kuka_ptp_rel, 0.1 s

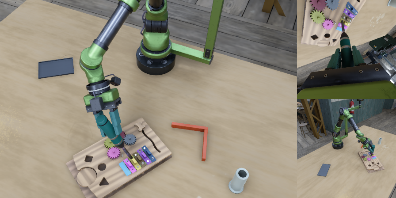R joints -22 23 -32 104 -102 -57 137, 499 72 182, 44 47 -77, -29 88 37, 36. Camera 936 397 993, -57 -26 -78, -42 91 0

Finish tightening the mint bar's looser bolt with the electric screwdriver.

PTP_REL {A1 0.31, A2 0.33, A3 0.09, A4 -0.32, A5 0.20, A6 -0.58, A7 0.34}
GRIP(0.1)
